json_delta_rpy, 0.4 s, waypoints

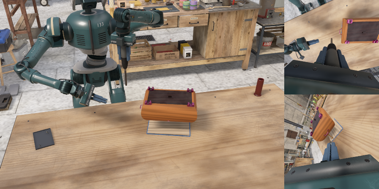R 514 30 186, 15 89 -43, 65 -42 -64, 2. L 514 149 422, 0 0 -100, 54 84 0, 32. Base. Camera 1783 12 994, -84 15 -53, 19 98 -3

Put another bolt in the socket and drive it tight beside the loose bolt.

{"right": {"position": {"x": -5.7, "y": 77.4, "z": 35.0}, "rotation": {"roll": 6.7, "pitch": -33.9, "yaw": 7.8}, "grip": 0.00}, "left": {"position": {"x": 0.3, "y": 0.5, "z": 1.3}, "rotation": {"roll": 0.5, "pitch": 0.4, "yaw": -0.6}, "grip": 0.00}, "base": {"forward": 0.1, "left": -0.5, "turn_left": 0.0}}
